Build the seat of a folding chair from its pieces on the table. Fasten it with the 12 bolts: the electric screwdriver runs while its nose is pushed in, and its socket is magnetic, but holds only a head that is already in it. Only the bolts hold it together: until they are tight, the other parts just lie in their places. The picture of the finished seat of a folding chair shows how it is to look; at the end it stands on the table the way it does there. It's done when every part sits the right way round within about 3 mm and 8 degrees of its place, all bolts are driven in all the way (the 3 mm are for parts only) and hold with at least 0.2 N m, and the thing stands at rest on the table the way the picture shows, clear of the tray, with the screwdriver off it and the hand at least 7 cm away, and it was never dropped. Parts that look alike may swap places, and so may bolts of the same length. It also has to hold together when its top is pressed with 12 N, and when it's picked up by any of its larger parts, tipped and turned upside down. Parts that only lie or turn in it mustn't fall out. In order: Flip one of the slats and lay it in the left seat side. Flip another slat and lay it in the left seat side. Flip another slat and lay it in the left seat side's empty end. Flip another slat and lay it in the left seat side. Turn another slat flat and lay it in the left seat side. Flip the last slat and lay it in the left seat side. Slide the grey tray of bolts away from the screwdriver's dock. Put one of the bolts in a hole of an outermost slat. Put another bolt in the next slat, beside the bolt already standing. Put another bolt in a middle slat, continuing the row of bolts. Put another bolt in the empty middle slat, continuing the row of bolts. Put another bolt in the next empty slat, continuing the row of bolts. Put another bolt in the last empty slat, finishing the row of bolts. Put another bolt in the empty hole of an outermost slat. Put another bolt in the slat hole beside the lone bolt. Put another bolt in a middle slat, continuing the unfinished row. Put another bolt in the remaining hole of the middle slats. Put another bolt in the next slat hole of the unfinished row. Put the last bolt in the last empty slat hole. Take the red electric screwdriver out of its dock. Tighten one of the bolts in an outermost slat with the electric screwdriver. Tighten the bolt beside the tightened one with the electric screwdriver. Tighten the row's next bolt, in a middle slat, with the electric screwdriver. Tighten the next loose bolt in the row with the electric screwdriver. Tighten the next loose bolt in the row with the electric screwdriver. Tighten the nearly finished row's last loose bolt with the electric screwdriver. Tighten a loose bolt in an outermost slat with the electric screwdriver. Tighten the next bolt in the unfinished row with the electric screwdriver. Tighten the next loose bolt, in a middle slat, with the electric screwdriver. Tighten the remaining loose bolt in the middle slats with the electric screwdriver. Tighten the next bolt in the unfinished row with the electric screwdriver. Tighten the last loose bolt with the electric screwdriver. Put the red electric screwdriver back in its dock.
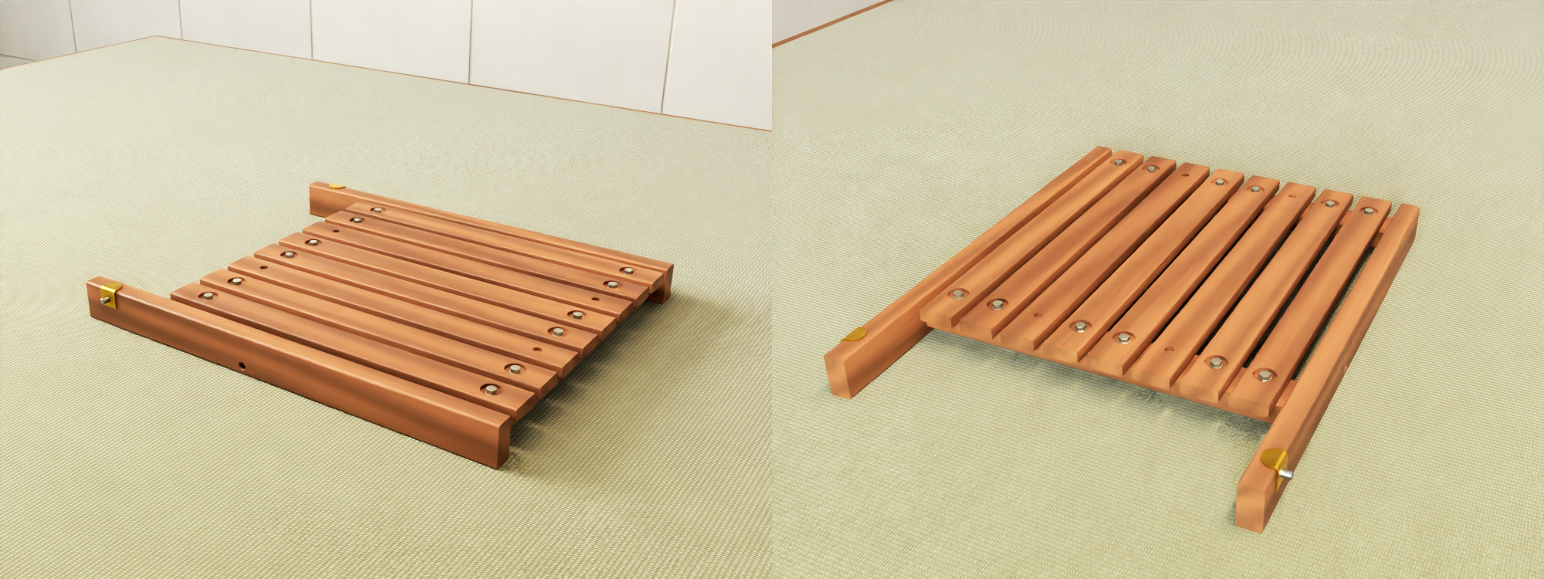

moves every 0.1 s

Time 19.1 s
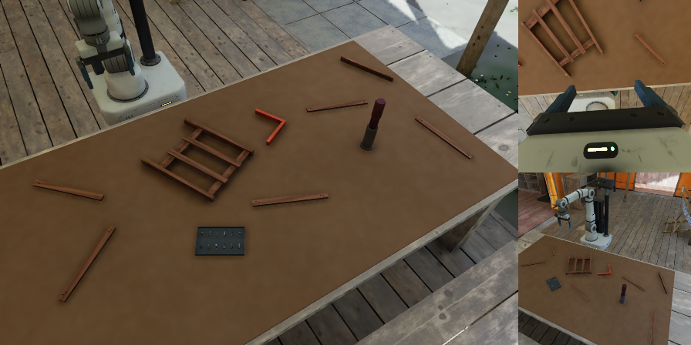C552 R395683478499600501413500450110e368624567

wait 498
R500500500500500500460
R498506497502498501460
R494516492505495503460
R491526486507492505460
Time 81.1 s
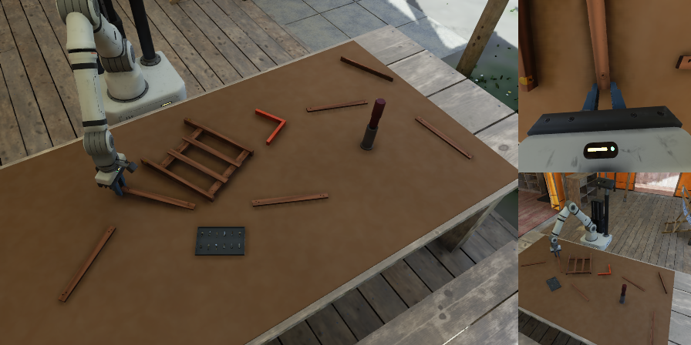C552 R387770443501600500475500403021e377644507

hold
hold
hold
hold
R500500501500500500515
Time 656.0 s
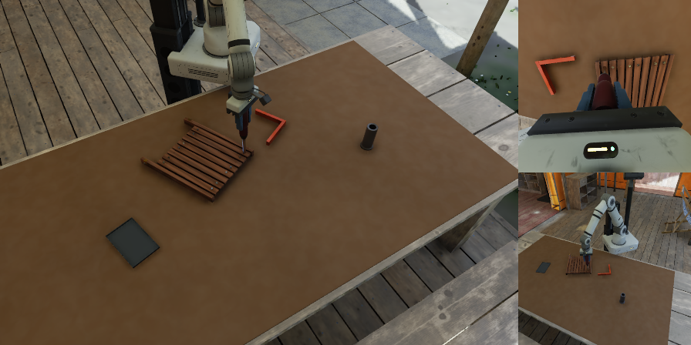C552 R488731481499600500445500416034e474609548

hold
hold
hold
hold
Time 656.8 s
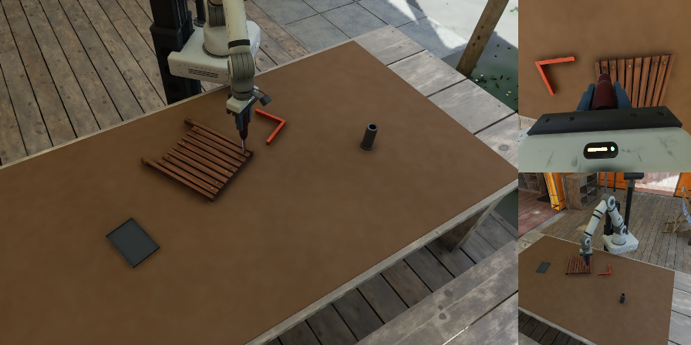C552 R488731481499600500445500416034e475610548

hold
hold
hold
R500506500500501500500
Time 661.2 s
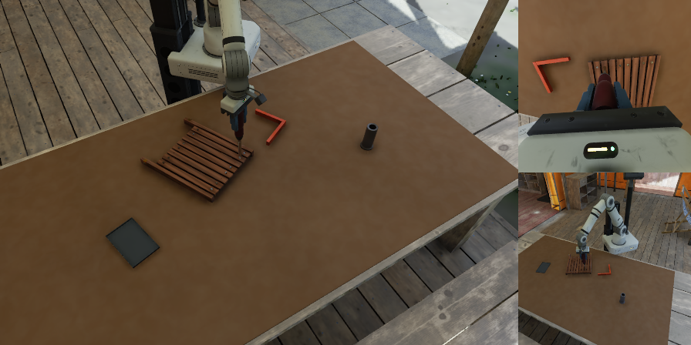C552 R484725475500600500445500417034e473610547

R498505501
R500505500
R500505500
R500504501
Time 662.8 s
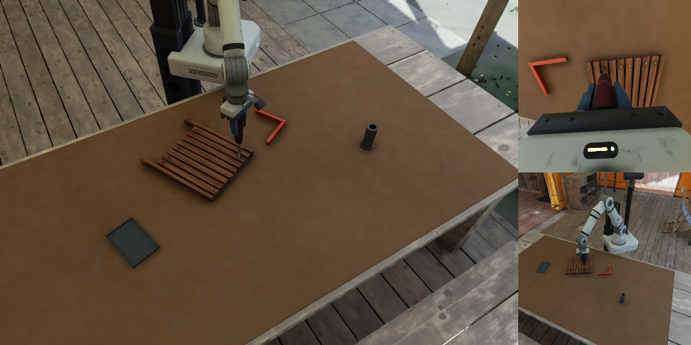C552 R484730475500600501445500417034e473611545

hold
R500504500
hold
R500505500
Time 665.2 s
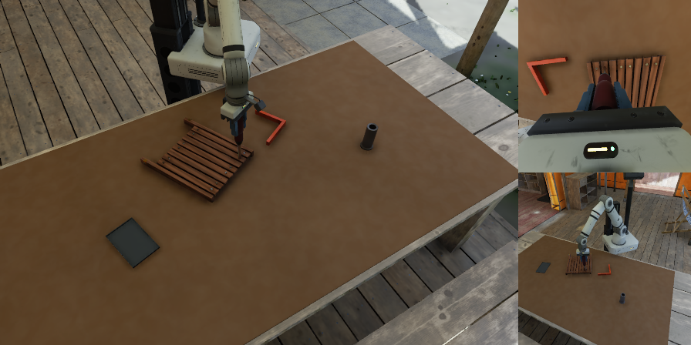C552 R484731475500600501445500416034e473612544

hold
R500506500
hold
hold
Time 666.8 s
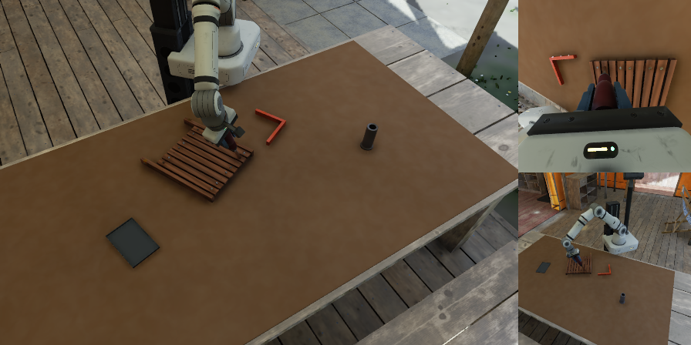C552 R477732465519593530448536422034e465627525

R493503489506500496500
R497497494
R499491498497500502500
R500485499491500505500
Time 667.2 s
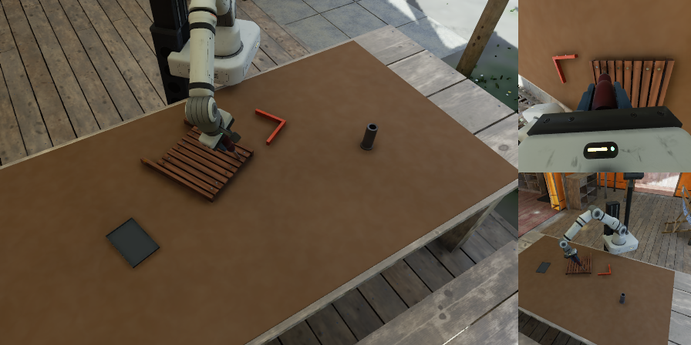C552 R476731462521592533449539423034e463631522

R501482500488500507500
R502483500486500509500
R503487500486500510500
R504491502486500510500
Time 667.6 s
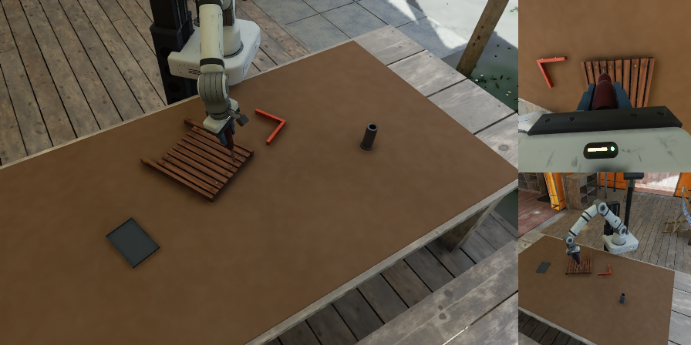C552 R477725462508599513445516418034e467620532

R504495503487500509500
R503497504490500506500
R502499503494500504500
R501499501
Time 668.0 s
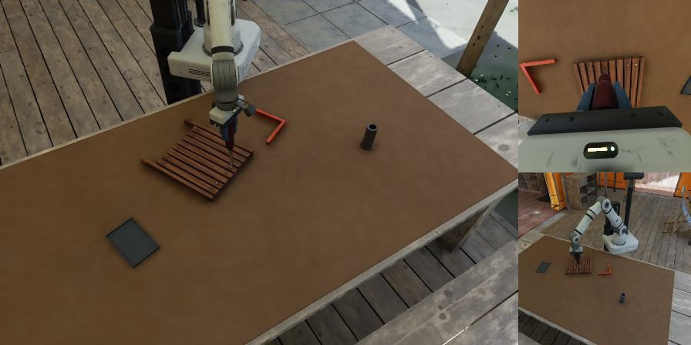C552 R478725463500600500445500417034e470614539

hold
hold
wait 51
R498501502
R496504503
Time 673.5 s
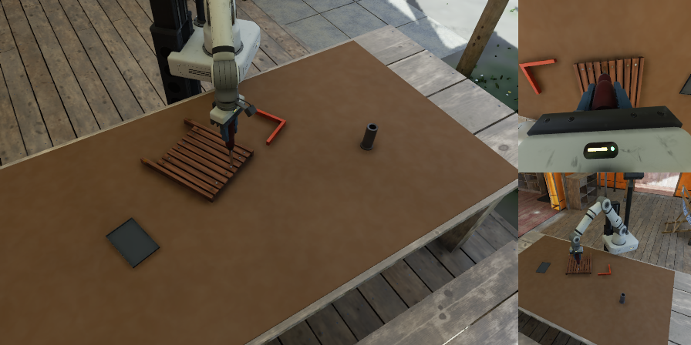C552 R478725463500600501445500417034e470614540

R497505503
R499505501
R500505500
R500504500
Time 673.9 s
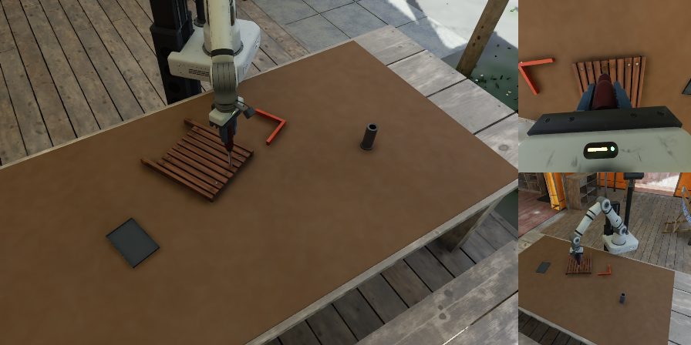C552 R477727464500600501445500417034e470615539

R500503500
R500503500
R500503500
R499504500
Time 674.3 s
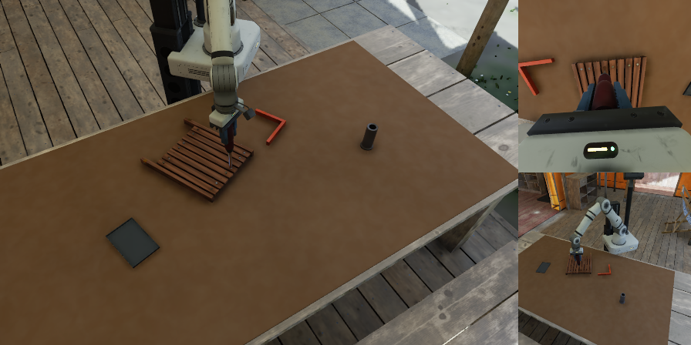C552 R477728464500600501445500417034e470615538

R499506500
R500506500
R500506500
R500506500
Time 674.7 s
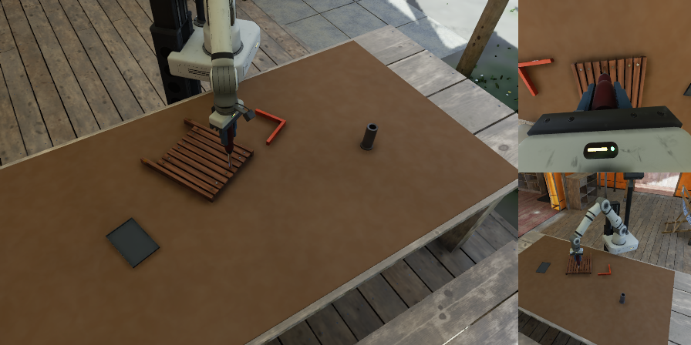C552 R477730464500600501445500417034e470616538

hold
hold
hold
hold
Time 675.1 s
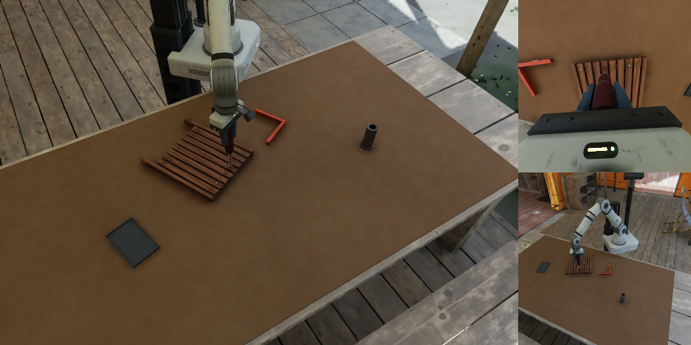C552 R477730464500600501445500417034e470616537

hold
R500504500
R500505500
R500506500
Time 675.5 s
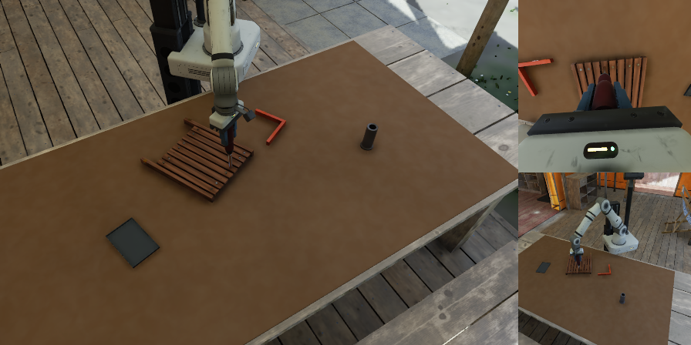C552 R477730464500600501445500417034e470616537

hold
hold
R500506501
hold
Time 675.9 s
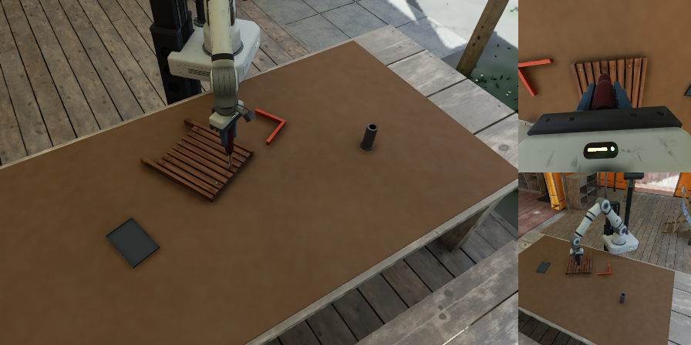C552 R477730464500600501445500417034e470616537

hold
R500506500
hold
R500506500
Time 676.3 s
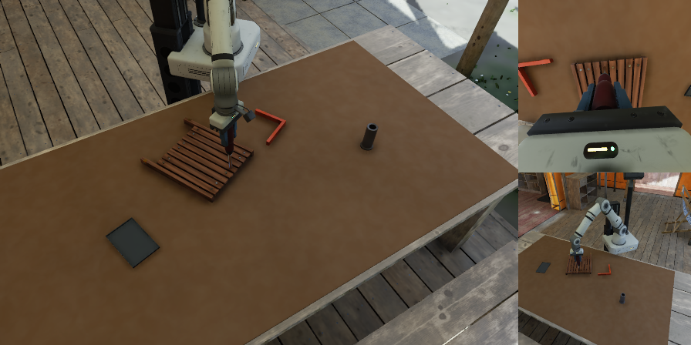C552 R477731464500600500445500417034e470616537

hold
R500506500
hold
R500507500
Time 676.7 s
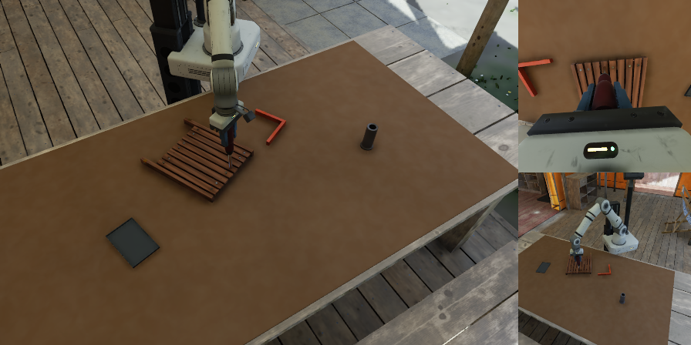C552 R477731464500600501445500417034e470616537

hold
R500506500
hold
hold
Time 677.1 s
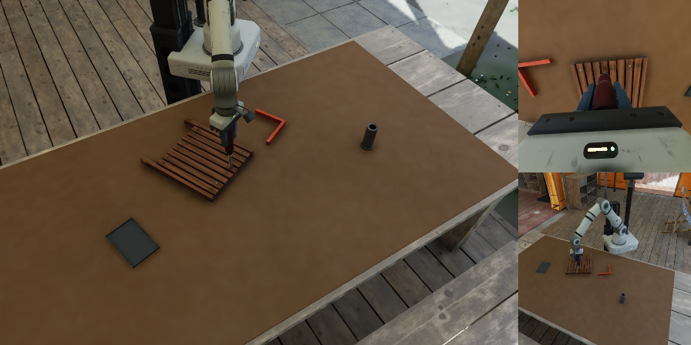C552 R477731464500600501445500417034e470616537

R500506501
hold
R500506500
R500506500
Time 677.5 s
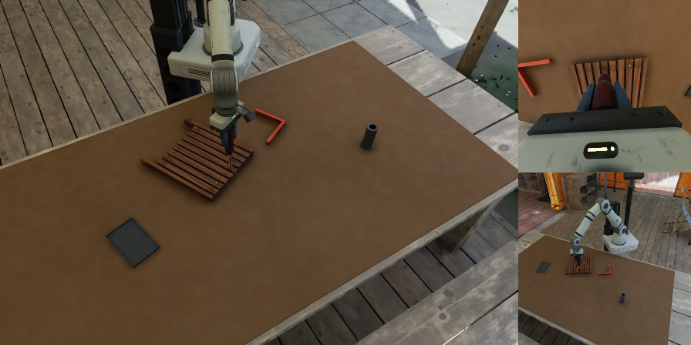C552 R477731464500600500445500417034e470616537

hold
hold
R500507500
hold
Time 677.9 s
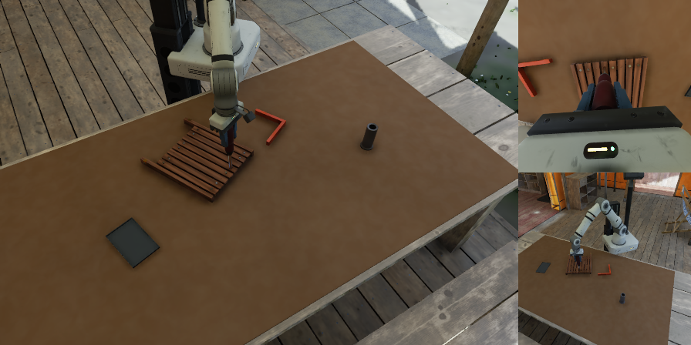C552 R477731464500600501445500417034e470616537

hold
R500506500
hold
hold
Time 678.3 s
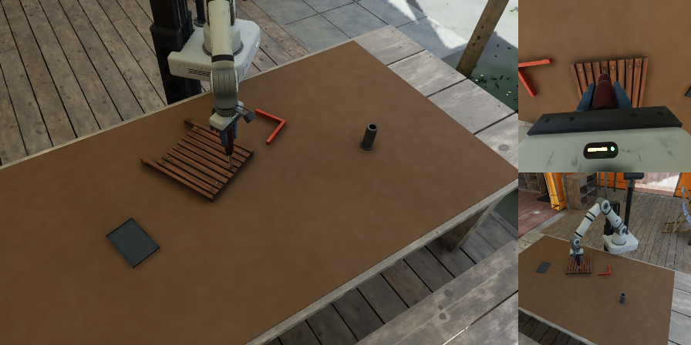C552 R477731464500600501445500417034e470616537

hold
R498504497502500498500
R495501492506500496500
R491500485511500493500
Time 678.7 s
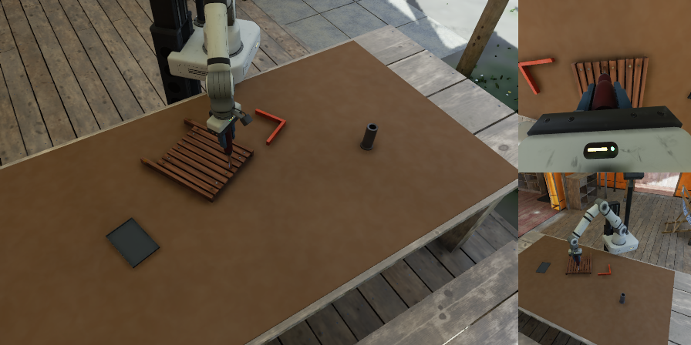C552 R476731461504600507445508417034e469618535

R488502481513500491500
R486504479514500490500
R486505480514500490500
R488504483512500492500
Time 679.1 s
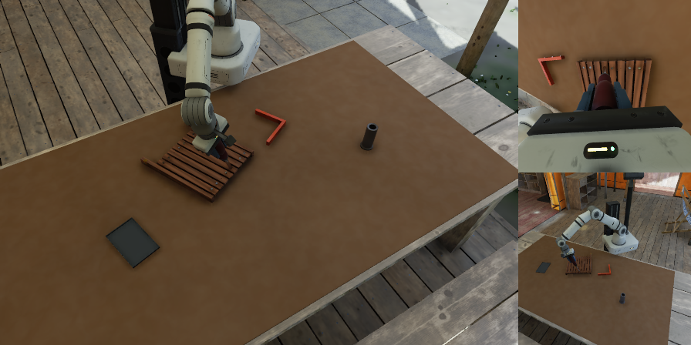C552 R470732453519594529449535422034e462632520

R491503488509500494500
R495499494505500497500
R499495498501500500500
R503489502495500503500
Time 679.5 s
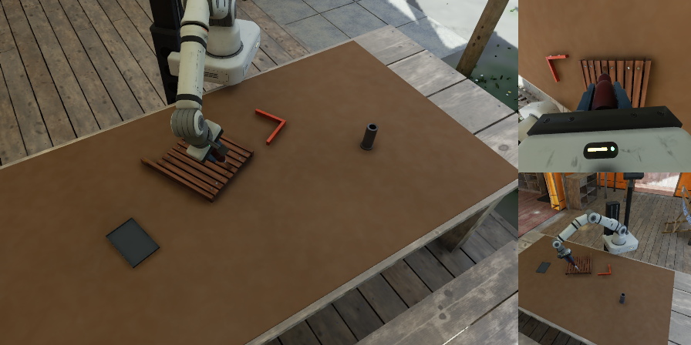C552 R469731451522591535450541424034e460640515

R505484506490500506500
R506483508487500509500
R508486509486500510500
R509490508486500510500
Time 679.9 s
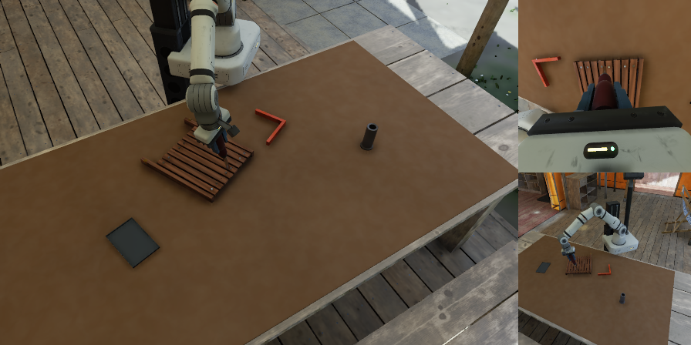C552 R472726454510598516446519418034e464627525

R508493509486500509500
R506495508488500507500
R505498507492500505500
R503499504496500503500
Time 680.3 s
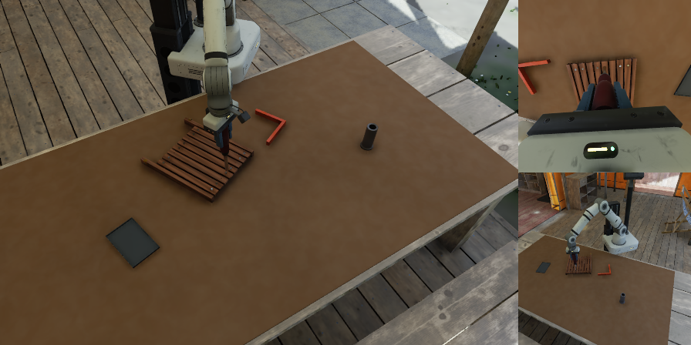C552 R474725457500600501445501417034e468618535

hold
hold
hold
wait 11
R498501501
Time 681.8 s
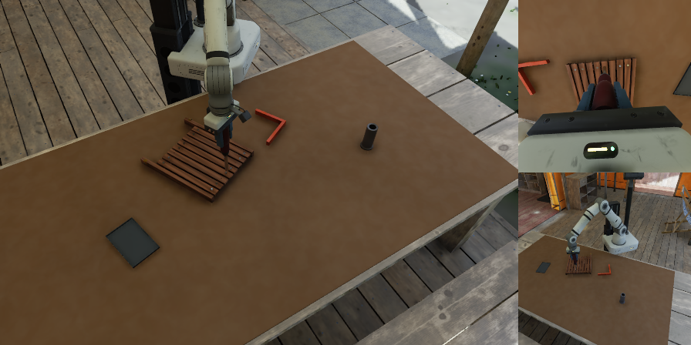C552 R474725457500600500445500417034e469617536

R497503502
R497505502
R498505501
R499505501
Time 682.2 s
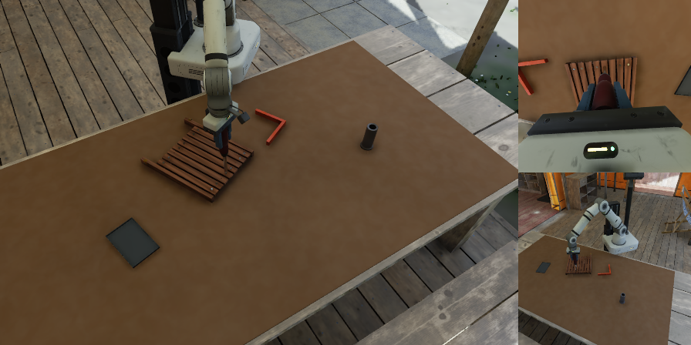C552 R473726458500600500445500417034e468617535

R500504500
R500503500
R500503500
R500503501
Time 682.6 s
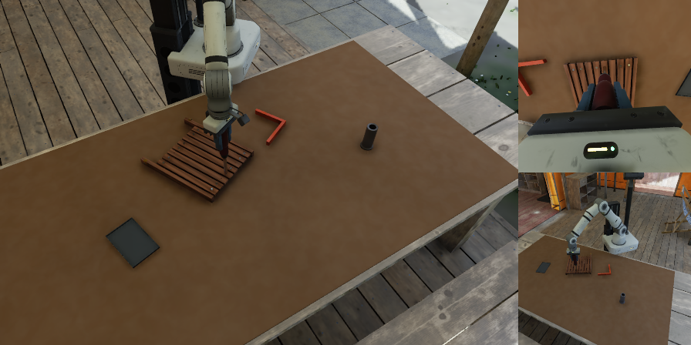C552 R473728458500600500445500417034e468618535

R500504500
R500505500
R500506500
R500506500
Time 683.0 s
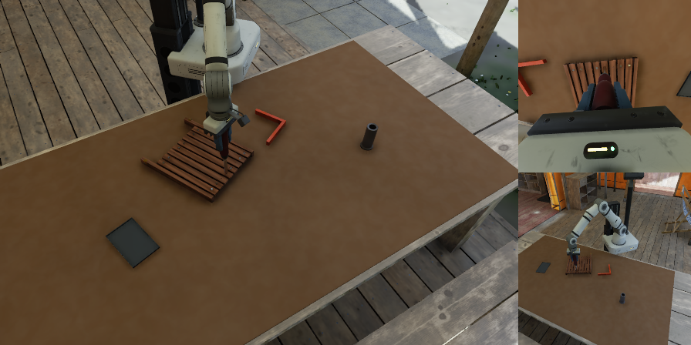C552 R473729458500600501445500417034e468618534

R499506501
hold
R500504500
hold
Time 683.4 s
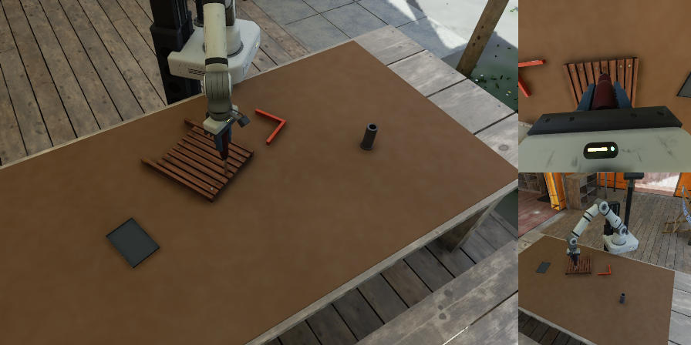C552 R473730458500600500445500417034e468619534

hold
hold
hold
R500505500
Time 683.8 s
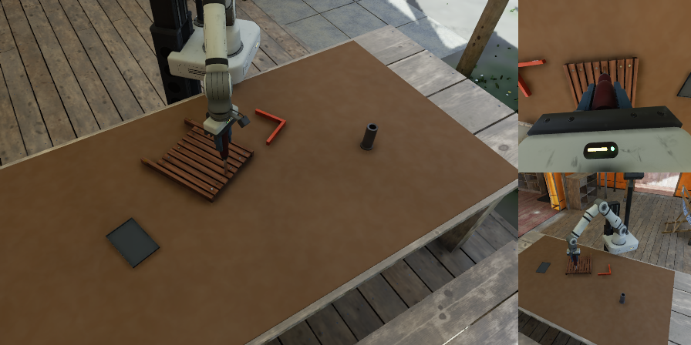C552 R473730458500600500445500417034e468619534

R500506500
hold
hold
R500506500
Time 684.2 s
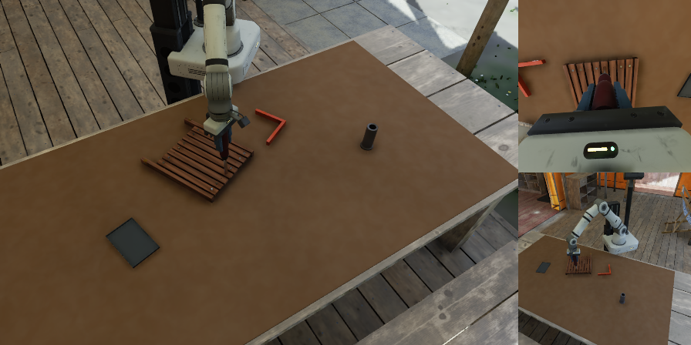C552 R473730458500600500445500417034e468619534

hold
R500506500
hold
R500507500
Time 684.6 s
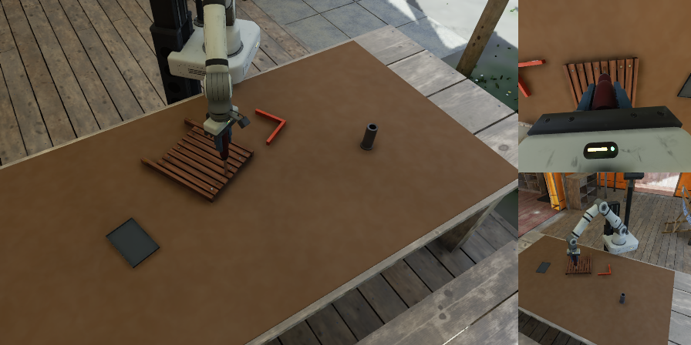C552 R473731458500600500445500417034e468619533

hold
hold
hold
hold
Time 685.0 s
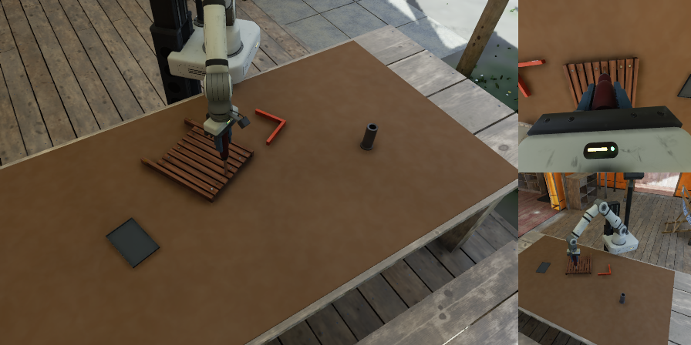C552 R473731458500600500445500417034e468619533

hold
hold
hold
R500506500
